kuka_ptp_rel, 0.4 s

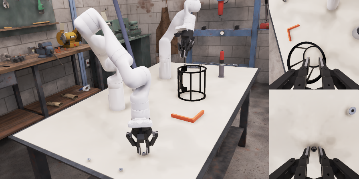R joints -62 54 -38 90 40 51 130, 456 -669 32, 0 0 -100, -87 -50 0, 23. L joints -30 35 -91 108 26 52 48, 347 35 280, -1 -42 -91, -91 39 -17, 25. Camera 917 -1345 588, -54 77 -34, 83 55 -8

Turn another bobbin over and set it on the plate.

R: PTP_REL {A1 0.01, A2 0.04, A3 -0.02, A4 -0.07, A5 -0.03, A6 0.07, A7 0.04}
R: GRIP(0.0)
L: PTP_REL {A1 -7.54, A2 8.59, A3 -2.52, A4 7.85, A5 -5.62, A6 -20.81, A7 -5.45}
